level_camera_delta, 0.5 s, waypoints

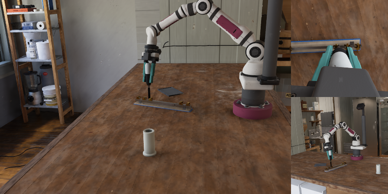R -4 381 1451, -15 97 -21, -81 0 58, 30. Camera 516, -1 31 95, 100 4 0

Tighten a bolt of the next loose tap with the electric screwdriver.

R500498500500500500470
